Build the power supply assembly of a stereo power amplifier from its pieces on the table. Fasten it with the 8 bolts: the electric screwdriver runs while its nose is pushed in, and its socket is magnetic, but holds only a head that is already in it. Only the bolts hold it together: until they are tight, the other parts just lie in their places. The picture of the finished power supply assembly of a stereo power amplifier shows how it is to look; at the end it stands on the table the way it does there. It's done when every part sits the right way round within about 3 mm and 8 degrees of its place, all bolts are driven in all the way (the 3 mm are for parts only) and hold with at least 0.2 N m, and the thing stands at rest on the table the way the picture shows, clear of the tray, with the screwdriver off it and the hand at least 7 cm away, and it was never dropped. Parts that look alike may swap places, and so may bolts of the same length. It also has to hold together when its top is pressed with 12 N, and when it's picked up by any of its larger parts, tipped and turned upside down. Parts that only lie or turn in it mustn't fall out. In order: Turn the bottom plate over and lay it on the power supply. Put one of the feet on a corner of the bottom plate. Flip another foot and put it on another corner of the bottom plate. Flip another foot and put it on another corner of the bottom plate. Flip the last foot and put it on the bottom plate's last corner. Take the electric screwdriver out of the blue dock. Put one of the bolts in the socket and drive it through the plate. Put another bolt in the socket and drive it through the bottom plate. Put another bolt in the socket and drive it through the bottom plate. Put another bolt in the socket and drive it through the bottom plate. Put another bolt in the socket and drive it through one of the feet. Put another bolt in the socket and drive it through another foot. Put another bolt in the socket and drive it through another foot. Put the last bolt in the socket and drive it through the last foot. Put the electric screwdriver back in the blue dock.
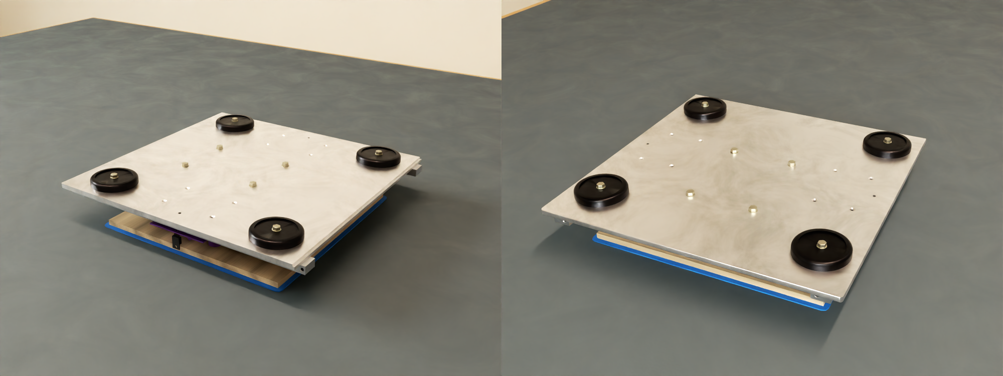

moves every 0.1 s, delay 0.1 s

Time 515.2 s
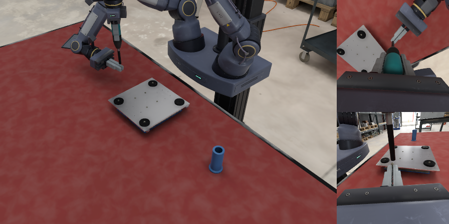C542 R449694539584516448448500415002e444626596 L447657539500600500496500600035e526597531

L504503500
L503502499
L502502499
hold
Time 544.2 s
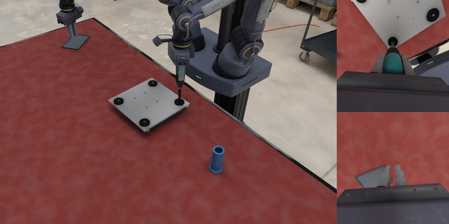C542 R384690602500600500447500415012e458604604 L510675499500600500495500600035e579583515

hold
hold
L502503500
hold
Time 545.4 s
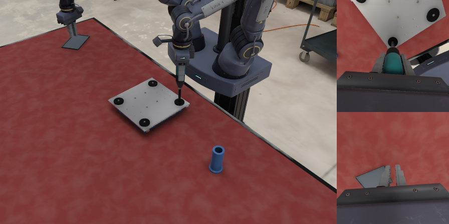C542 R384690602500600500447500415012e458604604 L510675499500600500495500600035e579583515

L502504500
hold
hold
L501503500
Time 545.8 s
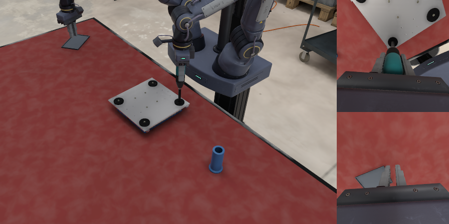C542 R384690602500600500447500415012e458604604 L510676499500600500495500600035e579583515

hold
hold
hold
hold
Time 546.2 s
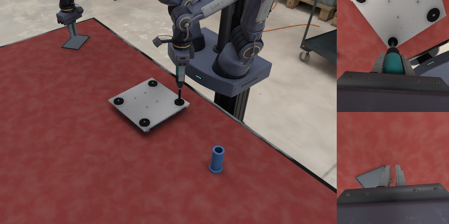C542 R384690602500600500447500415012e458604604 L510676499500600500495500600035e578583515

hold
hold
hold
hold
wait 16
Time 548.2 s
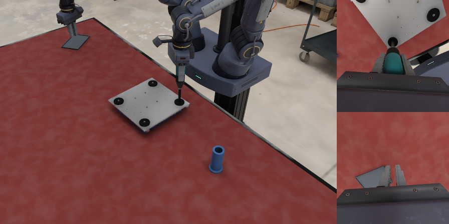C542 R384690602500600500447500415012e458604604 L510676499500600500495500600035e578583515

hold
hold
hold
hold
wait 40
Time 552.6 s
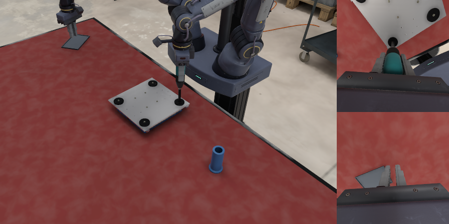C542 R384690602500600500447500415012e458604604 L510676499500600500495500600035e578583515

hold
hold
hold
hold
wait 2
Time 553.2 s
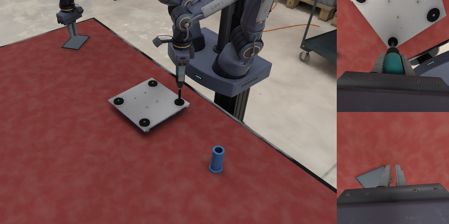C542 R384690602500600500447500415012e458604604 L510676499500600500495500600035e578583515

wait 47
L501500500
L502495500
L504487497
L506478492
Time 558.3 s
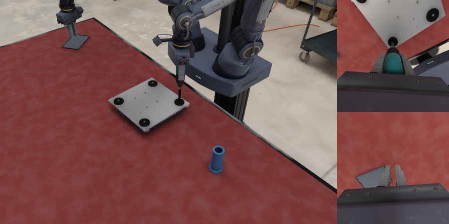C542 R384690601500600500447500415012e458604604 L510674499499600500496500600035e579583515

L509470482
R501499500 L513469470
L517473461
L520480456
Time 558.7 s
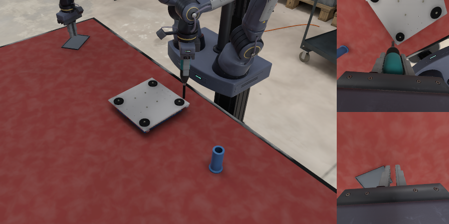C542 R384689601500600500447500415012e458604604 L514663489500600500496500600035e584583516

L521485453
L521487451
L520489451
L518492453
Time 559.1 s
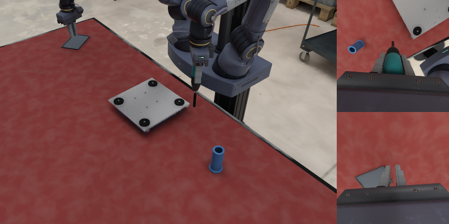C542 R384689601500600500447500415012e458604604 L523656468500600501496499600035e585583515

L518494452
L519495454
L520497452
L519500451
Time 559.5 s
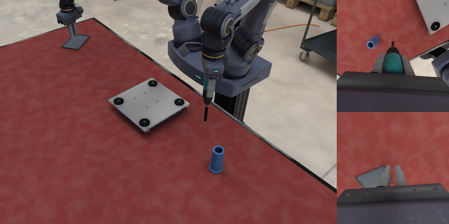C542 R384689601500600500447500415012e458604604 L531654447500600500496499600035e580585509

L518503453
L517506460
L514509471
L508510482
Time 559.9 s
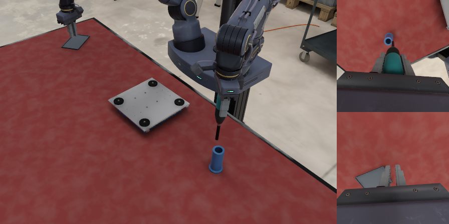C542 R384689601500600500447500415012e458604604 L538657427500600501496499600035e573591499

L502508492
hold
hold
hold
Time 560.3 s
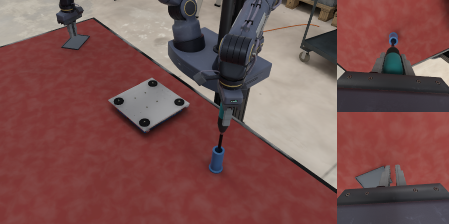C542 R384689601500600500447500415012e458604604 L539660424500600500496500600035e571593495

hold
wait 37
L501502501
L501510501
L501519501
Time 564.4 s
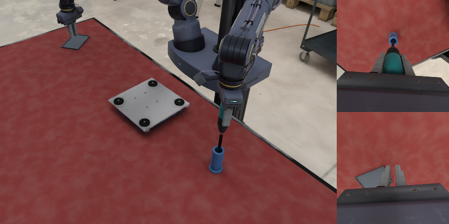C542 R384689601500600500447500415012e458604604 L539661424500600500496500600035e571593495

L501526502
L501528502
L501528502
L501524502
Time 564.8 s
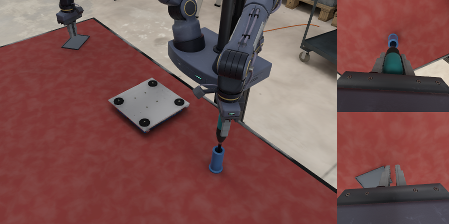C542 R384689601500600500447500415012e458604604 L539673424500600500496500600035e571594494

L501517501
L501510500
L501508501
L501507501
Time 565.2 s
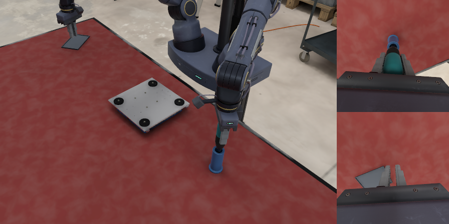C542 R384689601500600500447500415012e458604604 L539681424500600500495500600035e570596492

L500506501
L500506501
L500507501
L500505501
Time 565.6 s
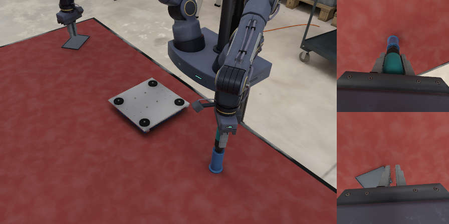C542 R384689601500600500447500415012e458604604 L539684424500600500496500600035e569596491

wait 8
L501501501500500500527
hold
hold
hold
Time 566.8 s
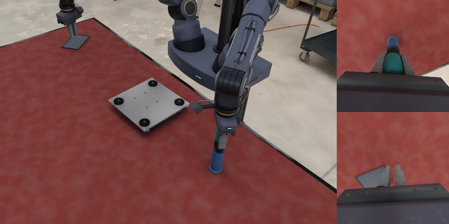C542 R384689601500600500447500415012e458604604 L539685424499600500496500600035e569597491

hold
hold
L501495500
L501488500
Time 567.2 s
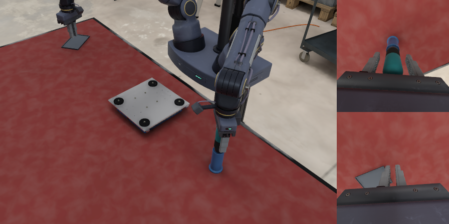C542 R384690601500600500447500415012e458604604 L539686424500600500496500600062e569597491

L500477500
L499463500
L499456501
L500459501
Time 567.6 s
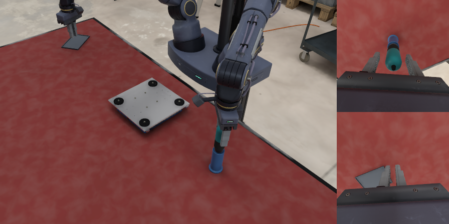C542 R384689601500600500447500415012e458604604 L539676424499600500496500600062e570595493

L501468500
L501478500
L501486500
L501493501
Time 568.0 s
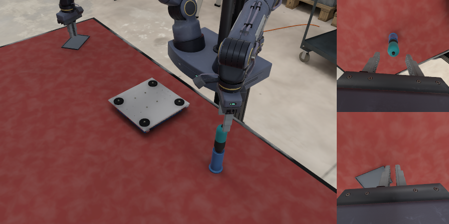C542 R384689601500600500447500415012e458604604 L539662424500600500496500600062e571593495

hold
hold
hold
hold
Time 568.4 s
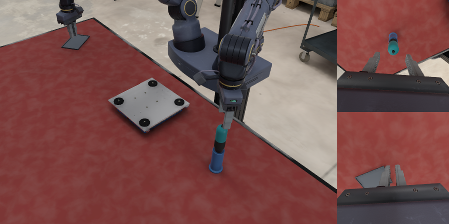C542 R384689601500600500447500415012e458604604 L539660424500600500496500600062e571593495

hold
hold
hold
hold
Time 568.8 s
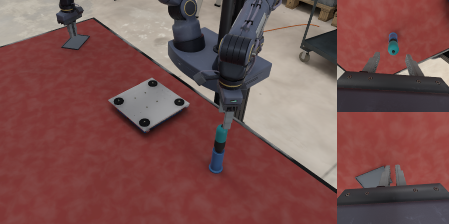C542 R384689601500600500447500415012e458604604 L539660424500600500496500600062e571593495

hold
hold
hold
hold
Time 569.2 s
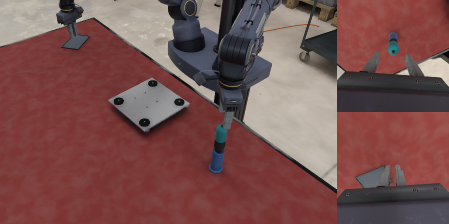C542 R384689601500600500447500415012e458604604 L539660424500600500496500600062e571593495

done
